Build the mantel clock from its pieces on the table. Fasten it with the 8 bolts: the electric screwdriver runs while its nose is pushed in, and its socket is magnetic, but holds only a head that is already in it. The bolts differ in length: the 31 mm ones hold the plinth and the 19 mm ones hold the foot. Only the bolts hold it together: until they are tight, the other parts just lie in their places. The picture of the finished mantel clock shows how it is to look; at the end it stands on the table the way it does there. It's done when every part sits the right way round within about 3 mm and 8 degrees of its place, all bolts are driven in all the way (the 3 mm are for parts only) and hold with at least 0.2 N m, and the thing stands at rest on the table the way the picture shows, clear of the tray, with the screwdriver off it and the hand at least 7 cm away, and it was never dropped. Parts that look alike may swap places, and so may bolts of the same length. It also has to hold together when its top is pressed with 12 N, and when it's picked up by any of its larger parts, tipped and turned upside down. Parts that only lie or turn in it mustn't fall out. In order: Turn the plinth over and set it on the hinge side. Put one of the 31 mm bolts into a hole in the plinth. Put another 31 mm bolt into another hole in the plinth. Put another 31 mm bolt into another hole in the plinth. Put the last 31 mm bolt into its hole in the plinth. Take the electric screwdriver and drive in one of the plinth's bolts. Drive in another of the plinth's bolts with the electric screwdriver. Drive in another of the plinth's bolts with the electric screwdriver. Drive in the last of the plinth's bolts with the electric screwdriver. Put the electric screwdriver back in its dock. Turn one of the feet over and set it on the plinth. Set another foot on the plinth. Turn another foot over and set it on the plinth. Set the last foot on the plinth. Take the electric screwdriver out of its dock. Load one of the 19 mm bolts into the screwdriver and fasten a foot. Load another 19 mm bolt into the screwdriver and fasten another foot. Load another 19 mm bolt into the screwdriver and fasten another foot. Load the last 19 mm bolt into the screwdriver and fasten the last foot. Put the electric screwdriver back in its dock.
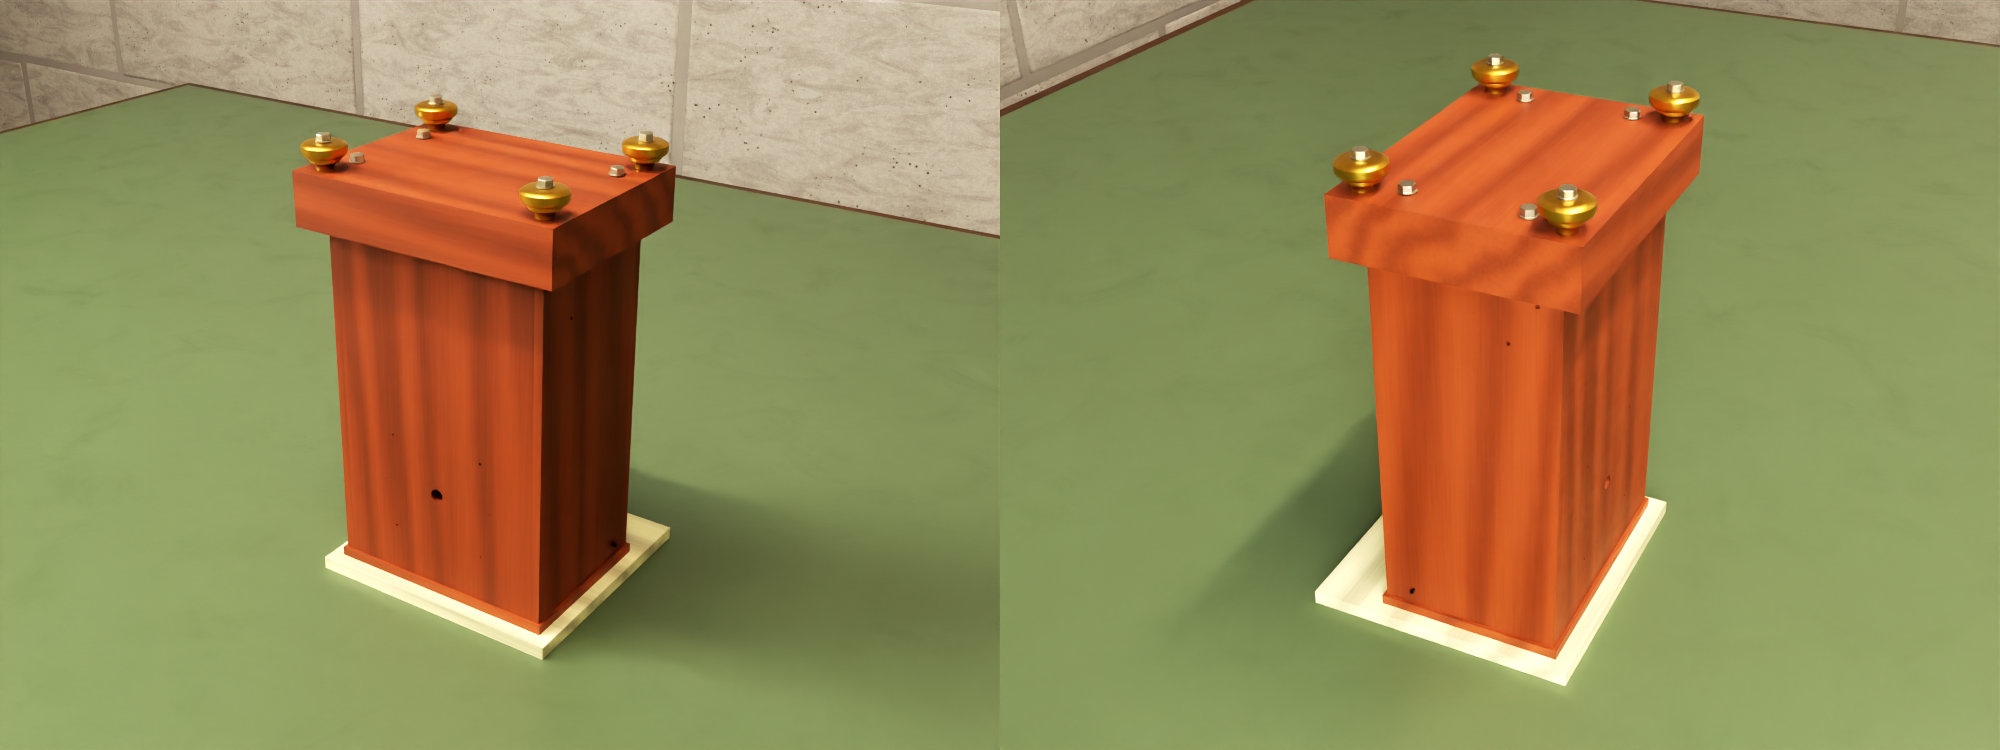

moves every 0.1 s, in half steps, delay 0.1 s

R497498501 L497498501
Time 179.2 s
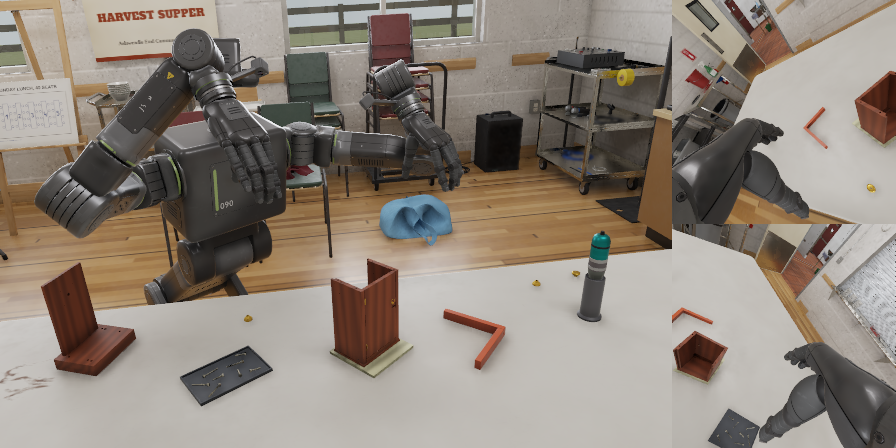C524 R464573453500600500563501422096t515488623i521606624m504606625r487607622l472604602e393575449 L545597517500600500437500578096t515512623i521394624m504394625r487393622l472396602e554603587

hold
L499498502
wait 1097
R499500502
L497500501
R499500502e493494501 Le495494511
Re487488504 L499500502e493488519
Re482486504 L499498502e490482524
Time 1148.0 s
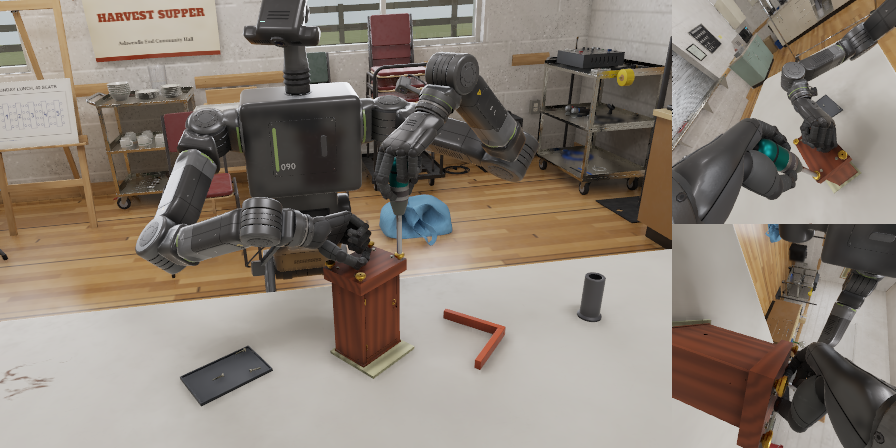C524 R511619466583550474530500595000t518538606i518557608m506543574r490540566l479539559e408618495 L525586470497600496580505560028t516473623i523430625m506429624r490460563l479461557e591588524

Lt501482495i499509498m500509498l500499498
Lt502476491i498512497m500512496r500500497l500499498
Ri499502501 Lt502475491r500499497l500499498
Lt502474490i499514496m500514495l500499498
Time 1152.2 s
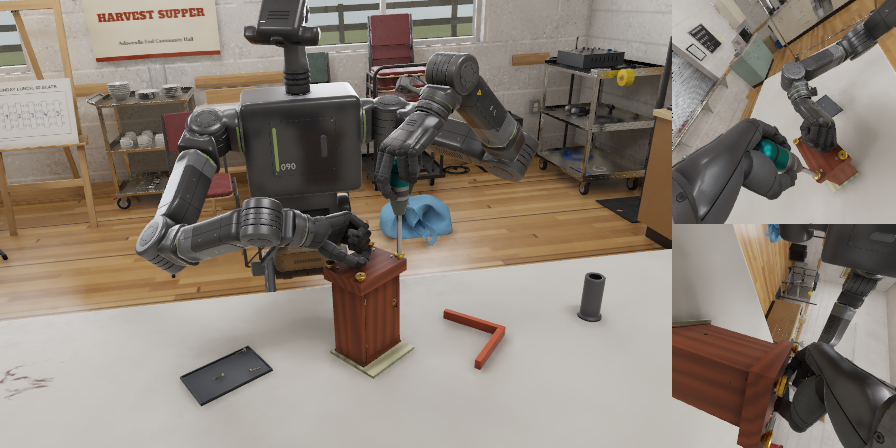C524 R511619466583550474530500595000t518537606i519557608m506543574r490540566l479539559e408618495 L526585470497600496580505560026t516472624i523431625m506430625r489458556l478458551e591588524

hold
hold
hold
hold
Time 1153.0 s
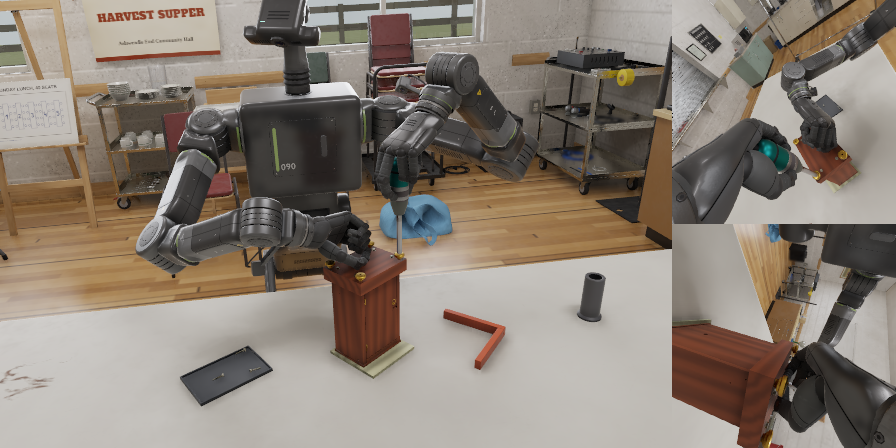C524 R511619466583550474530500595000t518537606i519557608m506543574r490540566l479539559e408618495 L526585470497600496580505560026t515472624i523431625m506430625r489458556l478458551e591588524

hold
hold
hold
hold
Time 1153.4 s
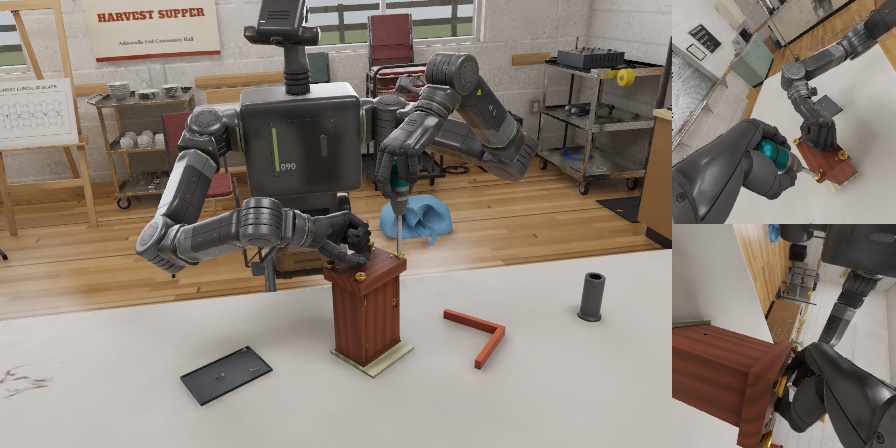C524 R511619466583550474530500595000t517537606i518556608m506543574r490540566l479539559e408618495 L525585470497600496580505560026t515472623i523431625m506430625r489458556l478458551e591588524

hold
hold
hold
hold
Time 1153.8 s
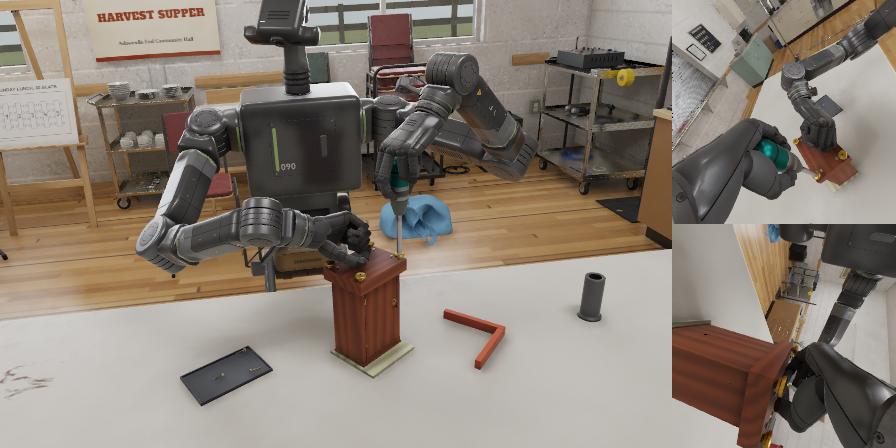C524 R511619466583550474530500595000t517537606i518556608m506543574r490540566l479539559e408618495 L525585470497600496580505560026t515472623i523431625m506430625r489458556l478458551e591588524

Rt501500501 Lt501474491
Ri500501501
hold
hold
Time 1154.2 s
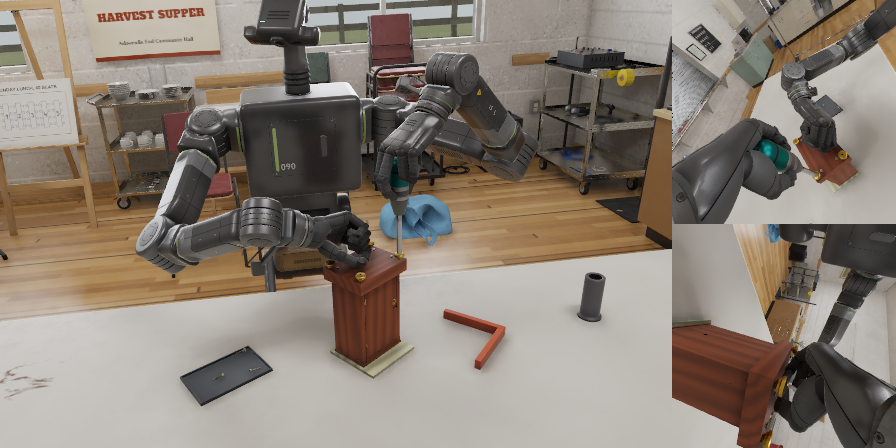C524 R511619466583550474530500595000t517537606i518557608m506543574r490540566l479539559e408618495 L525585470497600496580505560026t515472624i523431625m506430625r489458556l478458551e591588524

hold
hold
Lt503474490
Ri500501500
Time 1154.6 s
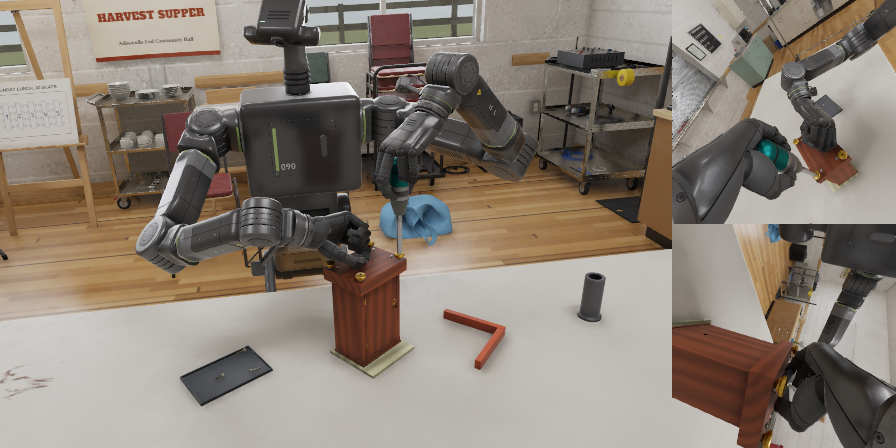C524 R511619466583550474530500595000t517538606i518557608m506543574r490540566l479539559e408618495 L525585470497600496580505560026t515472624i523431625m506430625r489458556l478458551e591588524

hold
hold
Rt501499500
hold
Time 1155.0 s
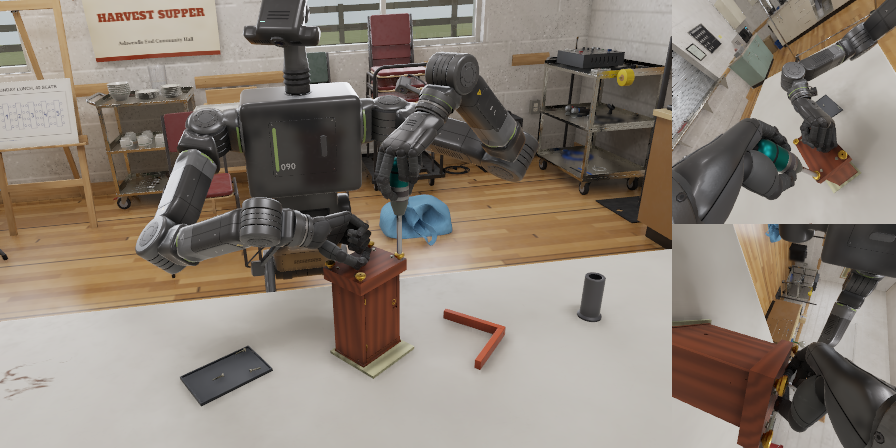C524 R511619466583550474530500595000t517538606i518557608m506543574r490540566l479539559e408618495 L525585470497600496580505560026t515472623i523431625m506430625r489458556l478458551e591588524

hold
hold
hold
R498508504
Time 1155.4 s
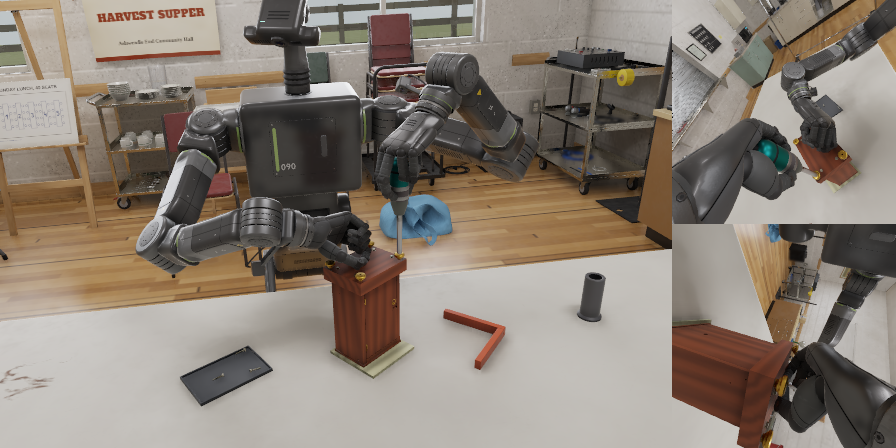C524 R511619466583550474530500595000t517537606i518557608m506543574r490540566l479539559e408618495 L526585470497600496580505560026t515472623i523431625m506430625r489458556l478458551e591588524

hold
R498510504
hold
hold
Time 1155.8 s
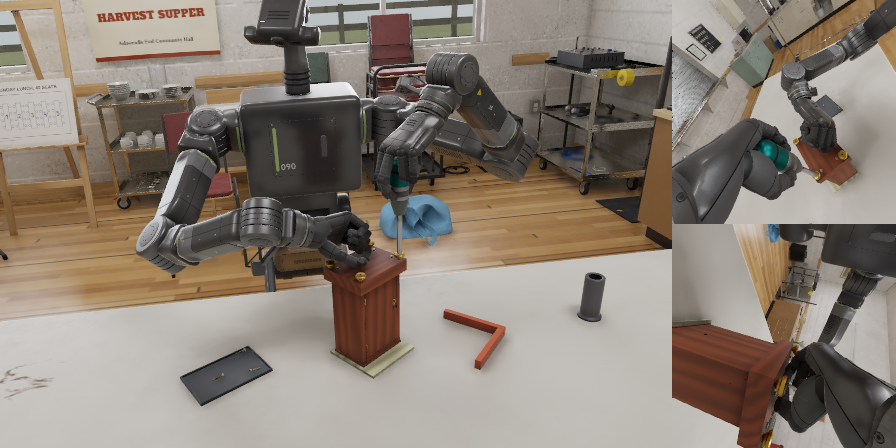C524 R511619466582550474530500595000t517537605i519557608m506543574r490540566l479539559e408618495 L526585470497600496580505560026t515472623i523431625m506430625r489458556l478458551e591588524

hold
hold
hold
hold
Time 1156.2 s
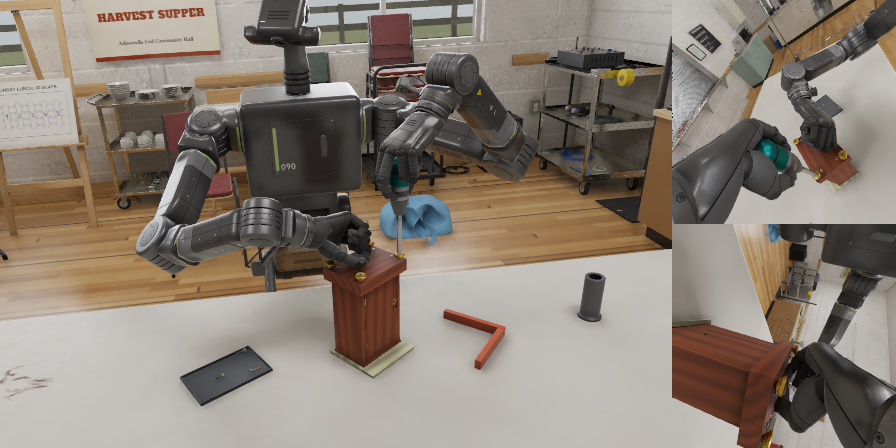C524 R511619466583550474530500595000t517537606i519557608m506543574r490540566l479539559e408618495 L526585470497600496580505560026t515472623i523431625m506430625r489458556l478458551e591588524

Ri500500502
Rt501500501
hold
R499512502
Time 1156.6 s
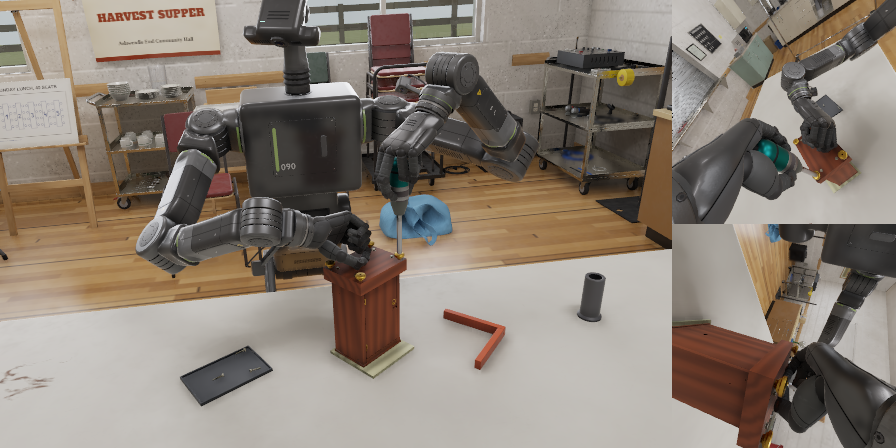C524 R511619466583550474530500595000t517537606i519556608m506543574r490540566l479539559e408618495 L525585470497600496580505560026t515472623i523431625m506430625r489458556l478458551e591588524

hold
R499510502
Ri500502501
L499496502
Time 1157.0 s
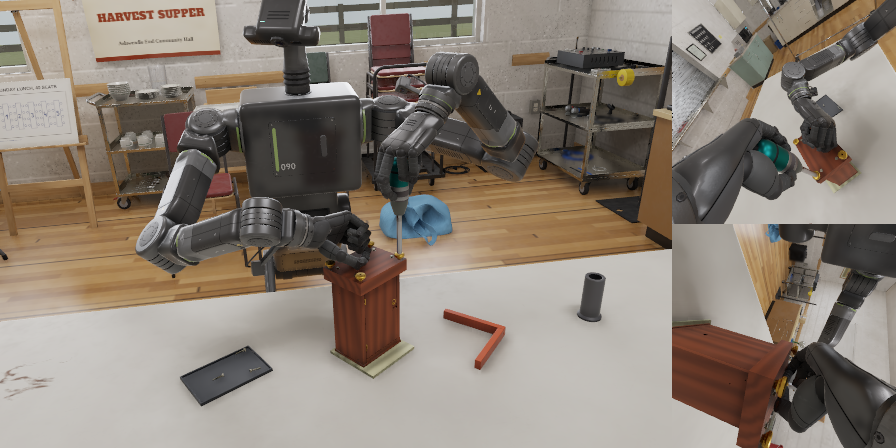C524 R511619466583550474530500595000t517537606i519556608m506543574r490540566l479539559e408618495 L525585470497600496580505560026t515472623i523431625m506430625r489458556l478458551e591588524

L499490502
Ri499501501 L497480501
L497460501
L498446504
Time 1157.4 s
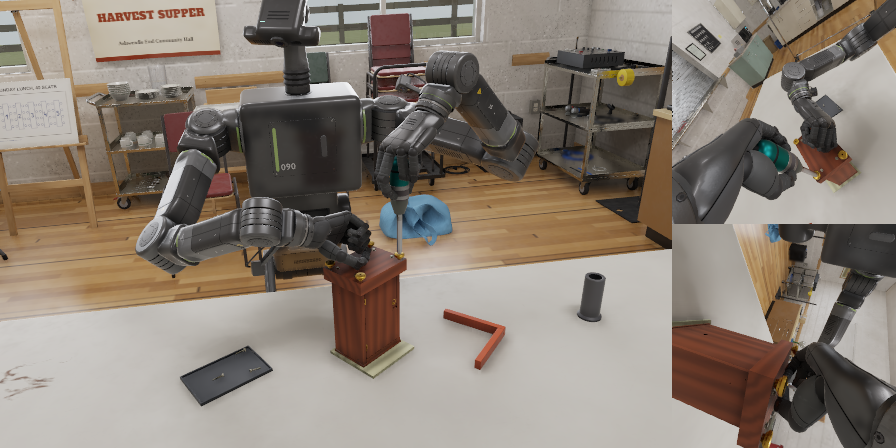C524 R511619466582550474530500595000t517537606i518557608m506543574r490540566l479539559e408618495 L525584470497600496580505560026t515472624i523431625m506430625r489458556l478458551e591587524

R499504502t501500500 L499450502
R499492502 L499462502498500499500
R496470500500496504500 L499476502
R486448497499494511500i500500499 L499484502
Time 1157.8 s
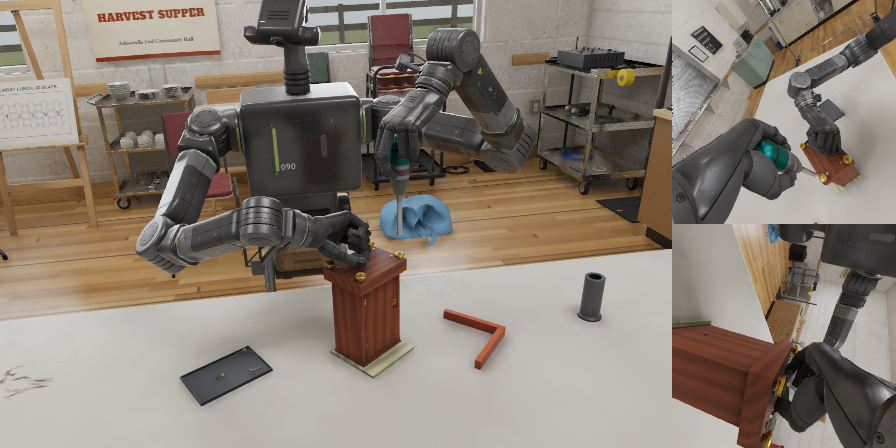C524 R511618466582551474530500595000t518537606i518557609m506543574r490540566l479539559e408618495 L526575470497600496580505560026t515472624i523431625m506430625r489458556l478458551e589581521

R462450492500490518500t499500500
R437466483500484527500
R417490473501478537500
R408514469503472547500t500498500i500501500
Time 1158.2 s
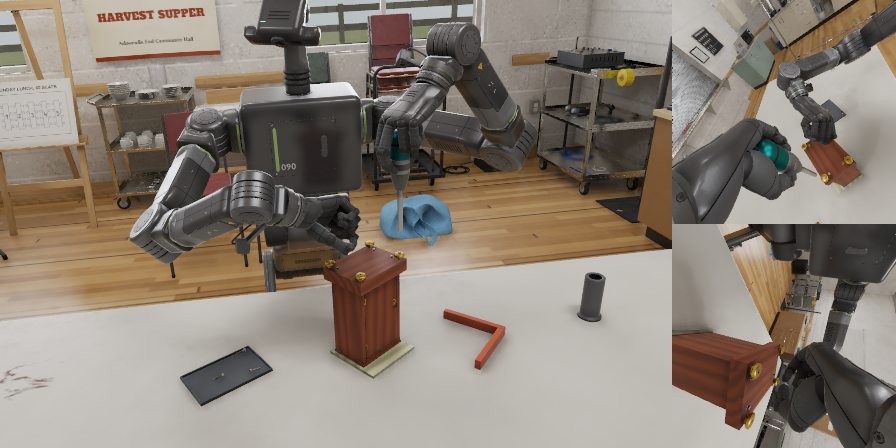C524 R503610464577561480522504597000t518537606i518557608m506543574r490540566l479539559e408608490 L526573470497600495580505560026t515472624i523431625m506430625r489458556l478458551e588580521

R404532469502470553500e511430479
R408542473503470555500t500498500i500502500e513424480
R413548476505472556500e518422482
R418554476505474556500t500498500i500503500e530430486
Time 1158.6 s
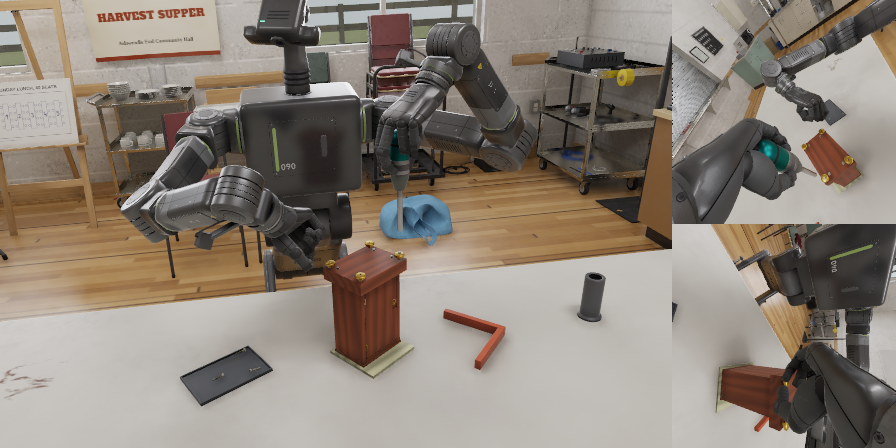C524 R483617458553585495500506600000t517536606i518558608m506543574r490540566l479539559e409593485 L526574469497600495580505560026t515472624i523431625m506430625r489458556l478458551e588580521

R420562477503478551500e534446490
R421570480502482548500t500498500e539456495
R426574482502486544500e539474498
R428578483501488537500e537496499
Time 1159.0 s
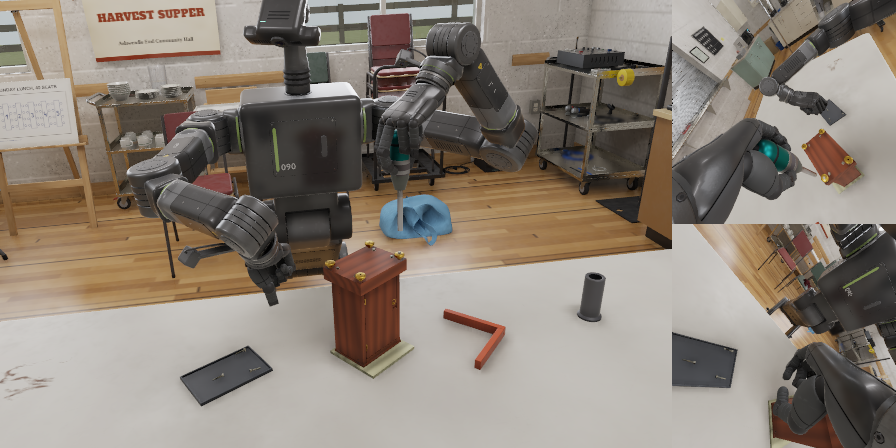C524 R465630453518598505482498598003t517534606i518561608m506543574r490540566l479539559e415581483 L526573469497600495580505560026t515472624i523431625m506430625r489458556l478458551e588580521

R431584485502492523500
R435582487499496511500
R440580494499498506500
R450570497
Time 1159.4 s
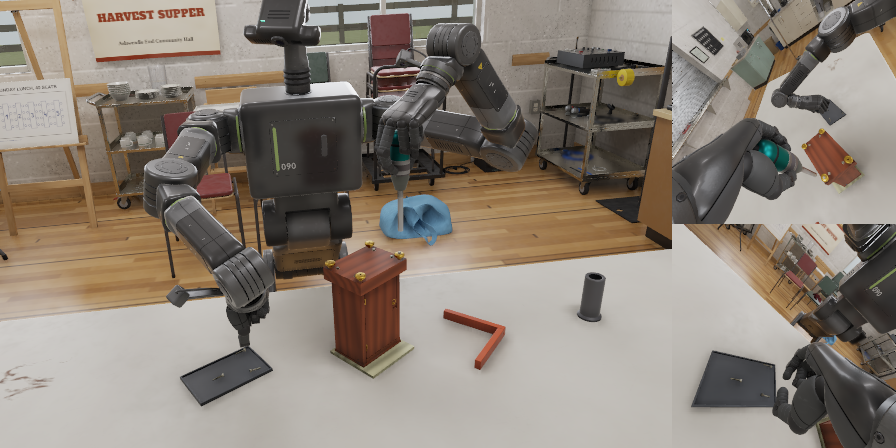C524 R450648449499600507477493597004t517533606i518561608m506543574r490540566l479539559e418585483 L526574469497600495580505560026t515472624i523431625m506430625r489458556l478458551e588580521

R462556499
R473540500e499518502
R486524502
R493510501
